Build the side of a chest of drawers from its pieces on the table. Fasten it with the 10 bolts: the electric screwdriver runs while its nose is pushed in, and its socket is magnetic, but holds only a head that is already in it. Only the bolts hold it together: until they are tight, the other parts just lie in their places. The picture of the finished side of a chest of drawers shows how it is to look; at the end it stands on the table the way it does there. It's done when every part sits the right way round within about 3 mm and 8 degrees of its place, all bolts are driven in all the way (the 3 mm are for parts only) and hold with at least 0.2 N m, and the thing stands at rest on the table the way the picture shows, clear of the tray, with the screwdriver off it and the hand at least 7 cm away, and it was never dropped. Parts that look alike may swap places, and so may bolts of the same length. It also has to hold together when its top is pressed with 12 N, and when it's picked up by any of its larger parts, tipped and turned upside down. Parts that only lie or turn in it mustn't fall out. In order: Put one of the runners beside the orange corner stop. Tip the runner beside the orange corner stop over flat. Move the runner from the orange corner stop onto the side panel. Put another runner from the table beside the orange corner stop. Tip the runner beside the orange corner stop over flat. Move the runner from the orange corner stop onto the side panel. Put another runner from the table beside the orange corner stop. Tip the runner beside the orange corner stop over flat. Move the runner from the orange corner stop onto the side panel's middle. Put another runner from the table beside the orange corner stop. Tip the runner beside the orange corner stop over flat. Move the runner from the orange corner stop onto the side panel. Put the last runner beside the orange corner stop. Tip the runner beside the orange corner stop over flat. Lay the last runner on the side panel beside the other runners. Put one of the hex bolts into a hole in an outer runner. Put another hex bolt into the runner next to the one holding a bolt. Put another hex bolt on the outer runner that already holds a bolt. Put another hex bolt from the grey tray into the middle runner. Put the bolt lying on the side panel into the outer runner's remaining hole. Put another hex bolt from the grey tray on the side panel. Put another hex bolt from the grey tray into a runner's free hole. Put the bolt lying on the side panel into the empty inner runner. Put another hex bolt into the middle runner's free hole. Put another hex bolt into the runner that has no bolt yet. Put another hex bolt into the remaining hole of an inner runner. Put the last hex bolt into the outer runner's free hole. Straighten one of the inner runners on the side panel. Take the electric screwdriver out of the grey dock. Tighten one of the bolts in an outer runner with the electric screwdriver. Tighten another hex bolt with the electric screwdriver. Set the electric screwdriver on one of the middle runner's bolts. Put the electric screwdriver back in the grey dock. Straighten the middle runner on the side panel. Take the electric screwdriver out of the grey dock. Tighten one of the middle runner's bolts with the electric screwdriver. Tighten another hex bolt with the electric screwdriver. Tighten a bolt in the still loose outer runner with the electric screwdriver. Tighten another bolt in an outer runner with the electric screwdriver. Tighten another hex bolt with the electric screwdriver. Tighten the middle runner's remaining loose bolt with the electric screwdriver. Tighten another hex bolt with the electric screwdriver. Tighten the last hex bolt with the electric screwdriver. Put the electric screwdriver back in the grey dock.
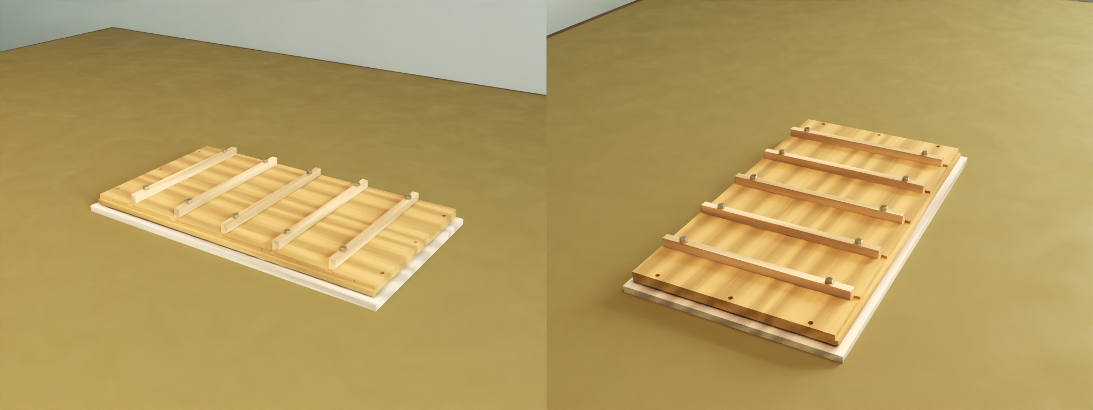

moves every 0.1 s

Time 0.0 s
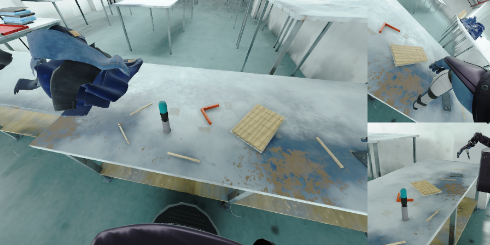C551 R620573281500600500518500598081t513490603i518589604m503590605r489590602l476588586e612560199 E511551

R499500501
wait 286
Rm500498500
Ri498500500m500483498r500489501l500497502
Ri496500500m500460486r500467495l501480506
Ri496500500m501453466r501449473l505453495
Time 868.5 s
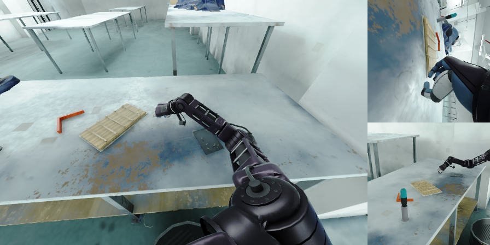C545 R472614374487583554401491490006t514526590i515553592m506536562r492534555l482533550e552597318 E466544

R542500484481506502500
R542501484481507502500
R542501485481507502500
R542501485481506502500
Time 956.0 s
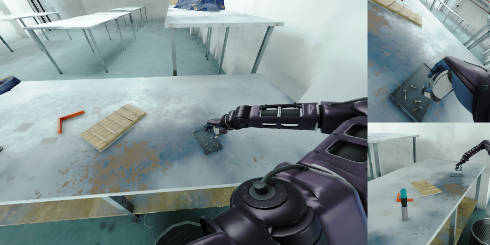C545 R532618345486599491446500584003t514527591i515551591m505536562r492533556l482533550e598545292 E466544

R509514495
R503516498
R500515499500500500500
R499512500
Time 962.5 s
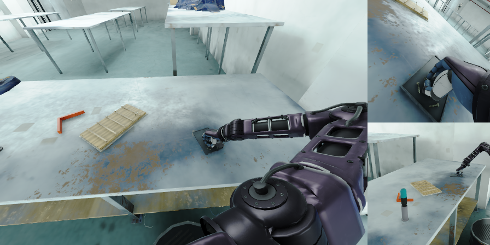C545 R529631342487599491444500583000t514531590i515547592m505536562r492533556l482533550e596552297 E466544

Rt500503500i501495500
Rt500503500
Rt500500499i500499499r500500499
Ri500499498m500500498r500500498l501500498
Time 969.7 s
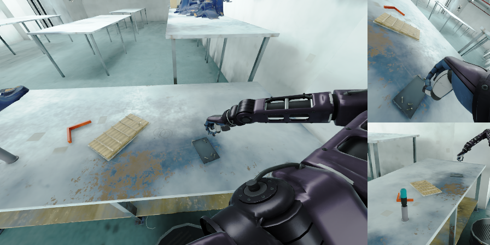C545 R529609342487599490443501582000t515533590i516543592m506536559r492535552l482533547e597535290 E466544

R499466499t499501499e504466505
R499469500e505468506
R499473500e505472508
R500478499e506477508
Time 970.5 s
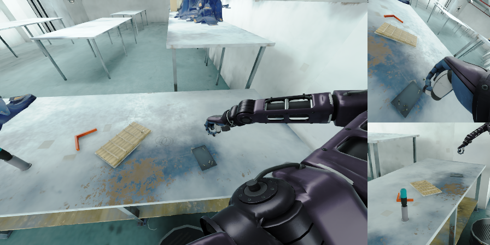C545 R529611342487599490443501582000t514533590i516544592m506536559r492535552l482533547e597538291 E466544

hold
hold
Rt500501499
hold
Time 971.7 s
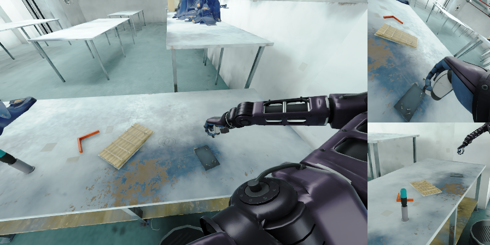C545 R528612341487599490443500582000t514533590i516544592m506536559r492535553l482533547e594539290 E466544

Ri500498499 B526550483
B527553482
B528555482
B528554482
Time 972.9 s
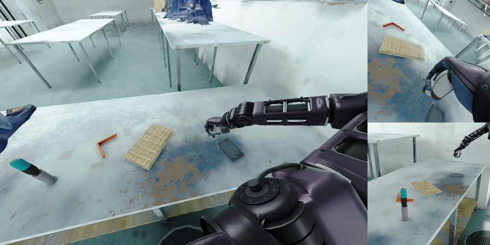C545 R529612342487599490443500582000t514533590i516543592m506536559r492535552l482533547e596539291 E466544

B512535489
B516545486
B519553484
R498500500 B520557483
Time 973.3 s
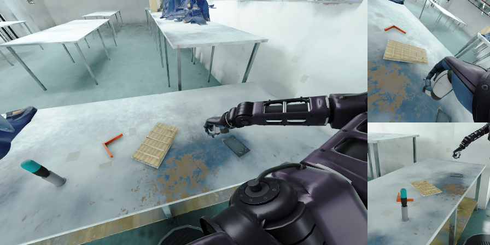C545 R529611341487599491443500582000t514533590i516543592m506536559r492535553l482533547e597539291 E466544

B521559482
B521557482
B520555483
B517548485
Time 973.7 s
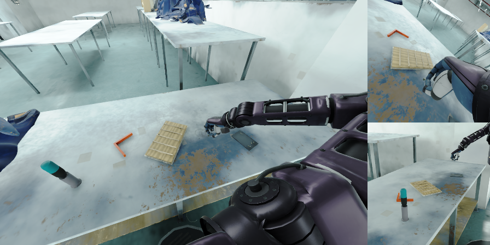C545 R529612342487599491443500582000t514533590i516543592m506536559r492535553l482533547e595539290 E466544

B514540488
B510529491
B506518495
hold
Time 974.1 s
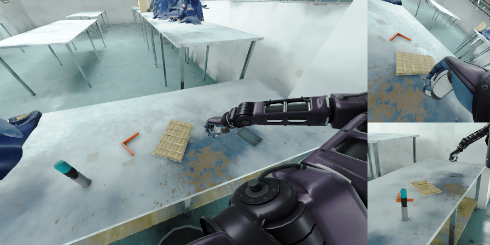C545 R530612342487599491443501582000t514533590i516543592m506536559r492535553l482533547e599539291 E466544

hold
hold
hold
hold
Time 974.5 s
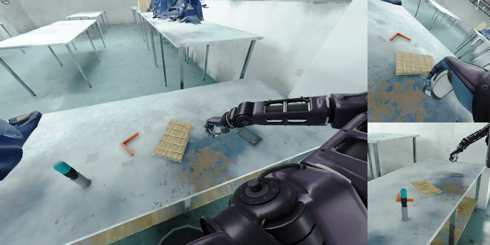C545 R529612342487599490443500582000t514533590i516543592m506536559r492535553l482533547e597539291 E466544

hold
hold
hold
hold
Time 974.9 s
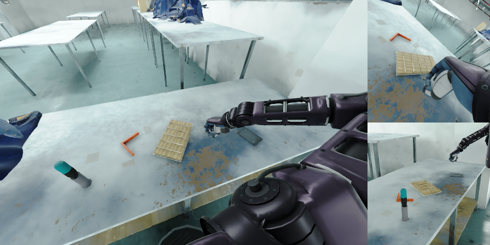C545 R529612342487599490443500582000t514533590i516543592m506536559r492535552l482533547e597539291 E466544

hold
hold
Rt500501500
R499504498500503500500
R498511496500506500500
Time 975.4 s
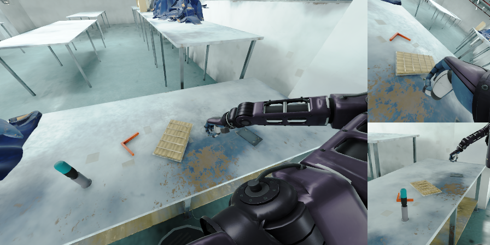C545 R530612341487599491444501583000t514533590i516543592m506536559r492535553l482533547e598539291 E466544

R498518494500510500500
R498523492500513499500
R498527490500515499500
R497530489500517500500
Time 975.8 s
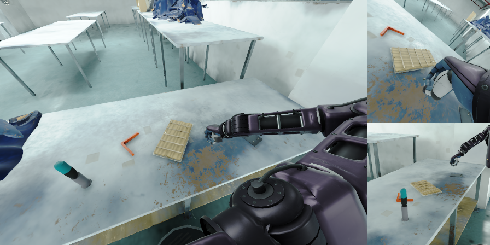C545 R529621338486599493460501591000t514533590i516543592m506536559r492535553l482533547e598546293 E466544

R498533489500518500500
R499534489501518500500
R500534490501518500500
R499534491500519500500
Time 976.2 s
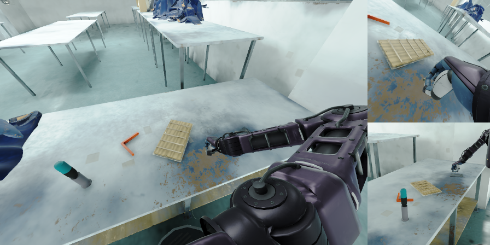C545 R529634335484599497481500598000t514533590i516543592m506536559r492535553l482533547e595555299 E466544

R499534491500519499500
R499534490500518499500
R499532490500517499500l500500501
R499530491500516500500
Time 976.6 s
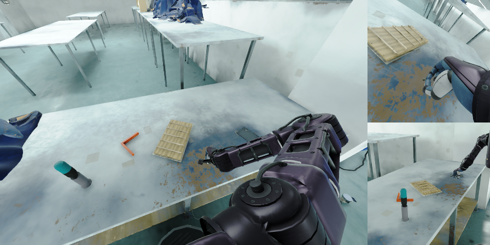C545 R529650330485599501511501599000t514533590i516543592m506536559r492535553l482533548e589568305 E466544

R499529493500513500500
R498528494500510499500
R498525496500507499500
R498523497500504500500
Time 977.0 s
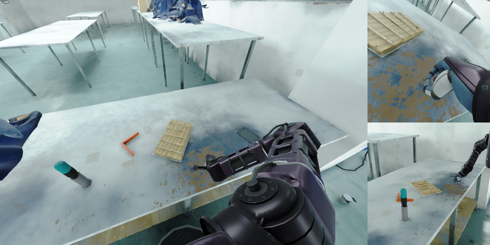C545 R529662328485599504526500597000t514533590i516543592m506536559r492535553l482533548e583578308 E466544

R498519499500502500500
R499516500
R500513500
R500511499
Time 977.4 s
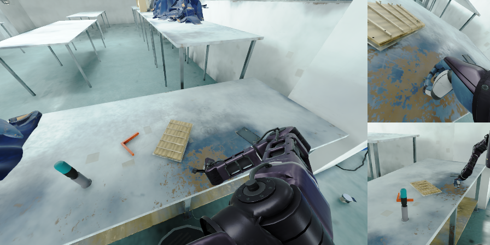C545 R529668328485599504528500596000t514533590i516543592m506536559r492535553l482533548e580583308 E466544

R500507499
hold
hold
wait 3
R499502500
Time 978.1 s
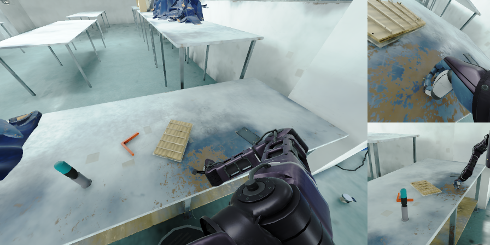C545 R529671328485599504528501596000t514533590i516543592m506536559r492535553l482533548e580584308 E466544

R500505500
R500507500t501501500e496502502
R500508500
R500507500
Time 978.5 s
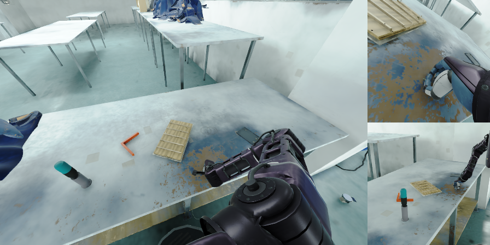C545 R529673328485599504528501596000t515533590i516543592m506536559r492535553l482533548e578586309 E466544

R500505499
R500503499
hold
hold
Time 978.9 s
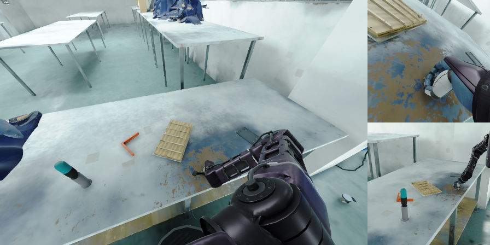C545 R530675328485599504528500596000t515533591i516543592m506536559r492535553l482533548e578586309 E466544

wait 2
Ri500499499
R499500499
R499499499
Rt499501499
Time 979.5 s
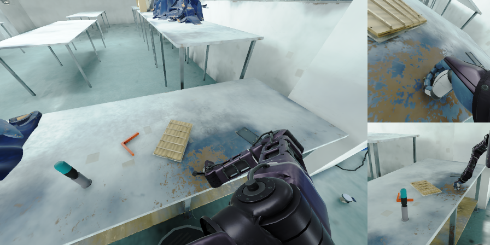C545 R529675328485599504528501596000t515533591i516544591m506536559r492535553l482533548e578586308 E466544

hold
hold
hold
hold
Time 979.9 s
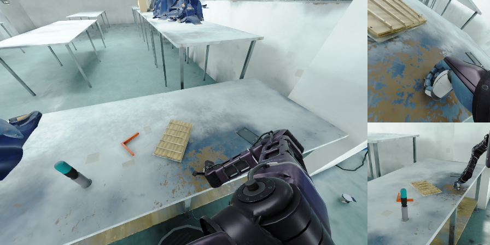C545 R529675328485599504528501596000t514532590i516544591m506536559r492535553l482533548e578586309 E466544

Rt500501500
Ri500499500
Rt500499500i500501500
Rt500497500i500503500
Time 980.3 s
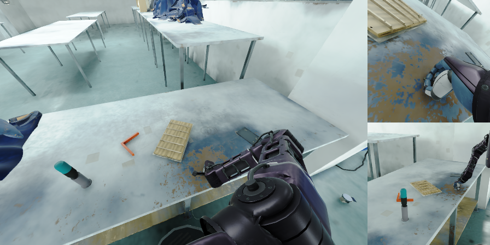C545 R529675328485599504528501596000t514532590i516544591m506536559r492535553l482533548e578586309 E466544

Rt500495500i499505500
Rt500495500i499508500m500500501r500500501l500500501
Rm500500502r500500502
hold
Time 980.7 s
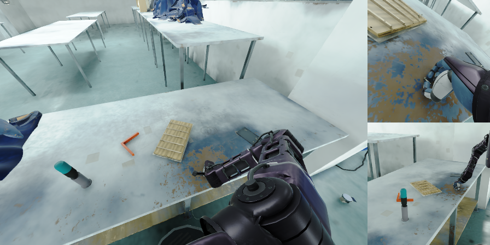C545 R529675328485599504528501596005t514527590i515552591m506536561r492535554l482533549e578586309 E466544

Rm500500502l500500501
Rr500499501
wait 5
R500499500
R499497500
R498494500500499500500
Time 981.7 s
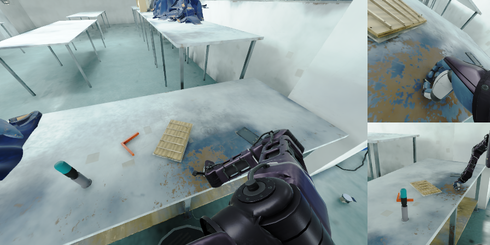C545 R530674328485599504528501596005t514526590i515553591m506536562r492534555l482533550e578586309 E466544

R498493499500496500500
R499493499500493500500
R500494500500490500500
R499495501500487500500
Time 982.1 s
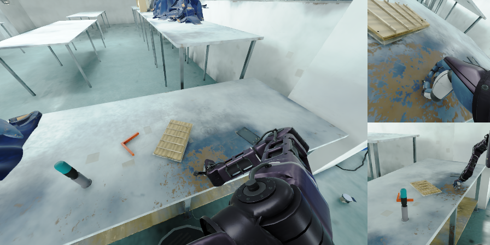C545 R529672328485599503521501598005t514526590i515553591m506536562r492534555l482533550e580583308 E466544

R499496502499484500500
R499498501499482501500
R499499502500482501500
R499500501500482500500
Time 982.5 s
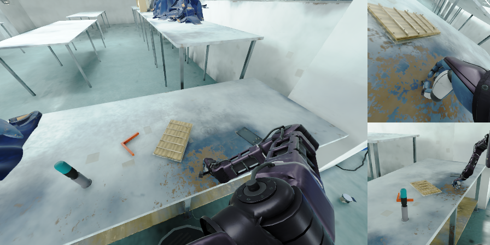C545 R529671329484599498494501600005t514526590i515553591m506536562r492534555l482533550e583579307 E466544

R499500502499481500500
R498500502499481501500
R499499502499482501500
R499499501499482500500
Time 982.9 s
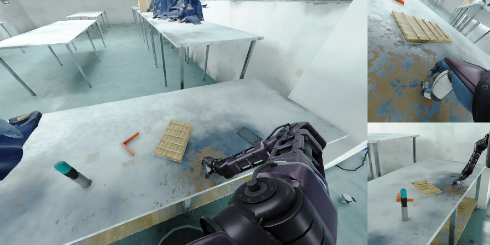C545 R528671329485599492468502595005t514526590i515553591m506536562r492534555l482533550e585576307 E466544

R499499501500481500500
R499499502500481501500
R499499502499481501500
R498499501499482500500
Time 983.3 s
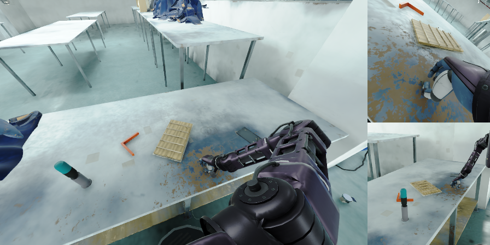C545 R528671330487598488443503582005t514526590i515553591m506536562r492534555l482533550e586574307 E466544

R498499501499482500500
R498499502500481501500
R498499502500481501500
R498499501499482500500
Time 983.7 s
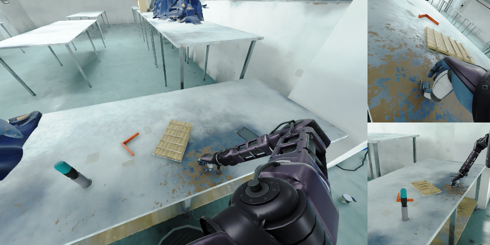C545 R528671331490598484423502564005t514526590i515553591m506536562r492534555l482533550e586573307 E466544

R498499501499482500500
R498499501499481500500
R498499501499481500500
R498499501500481500500e496506502
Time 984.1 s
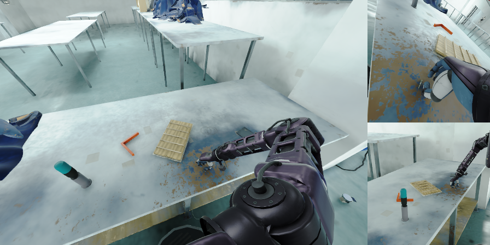C545 R528671331495598481409503541005t514526590i515553591m506536562r492534555l482533550e584574309 E466544

R498499501500482501500
R498499500499482500500
R497498501499481500500
R497498502499481500500
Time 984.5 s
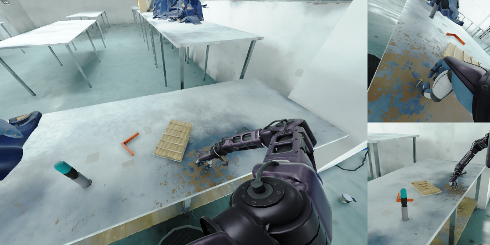C545 R527670331499598480402503518005t514526590i515553591m506536562r492534555l482533550e581576311 E466544

R498499501499482500500
R498499501500482500500
R498500501500481501500
R498500501499481501500
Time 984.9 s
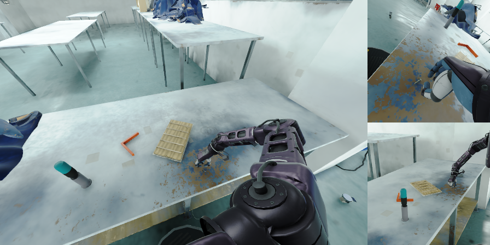C545 R527670332504598480400502491005t514526590i515553591m506536562r492534555l482533550e577579313 E466544

R498499500499482500500
R498498500500482500500
R499499500500481500500
R498500501499481500500
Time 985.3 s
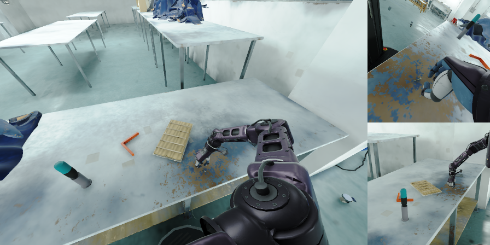C545 R526670332509598481408501461005t514526590i515553591m506536562r492534555l482533550e572581316 E466544

R499500501499483500500
R498499501500485500500
R498499500500487500500
R499500499500490499500
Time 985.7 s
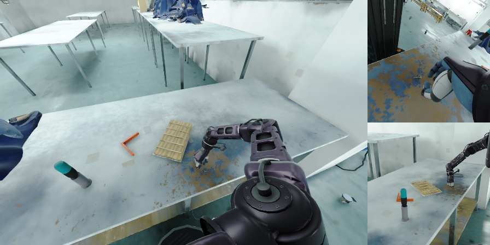C545 R526670333513598482419500442005t514526590i515553591m506536562r492534555l482533550e567583318 E466544

R499500499500494500500
hold
hold
hold
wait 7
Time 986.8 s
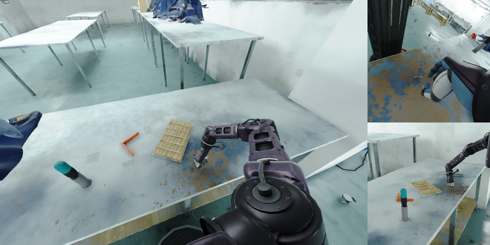C545 R526670333514598483422500437005t514526590i515553591m506536562r492534555l482533550e566584318 E466544

hold
R500502497
R501504493500501499500
R503505491500502499500
R505505490500502500500
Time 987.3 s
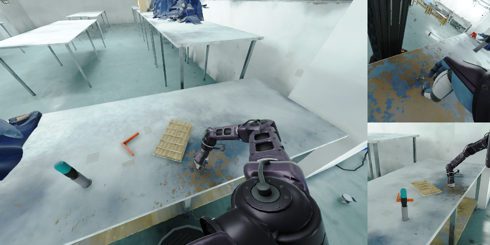C545 R527671331514597483421501438005t514526590i515553591m506536562r492534555l482533550e567584318 E466544

R504505491500502500500
R503505492500502500500
R501506494
R500506496
